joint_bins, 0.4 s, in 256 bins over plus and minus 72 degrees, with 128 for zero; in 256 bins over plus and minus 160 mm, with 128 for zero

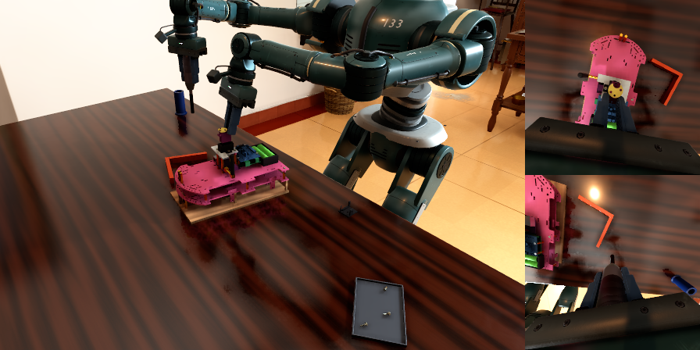R joints 88 70 -76 96 -89 102 6, 447 -400 250, 0 0 -100, 34 -94 0, 31. L joints 87 -7 -85 72 -108 89 70, 492 -123 195, 26 -4 -97, -14 -99 0, 14. Torso joints 375. Base. Camera 1024 696 634, -53 -68 -51, -79 62 0

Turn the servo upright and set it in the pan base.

128 128 128 128 128 128 128 1 127 128 127 128 127 127 128 1 128 128 128 128
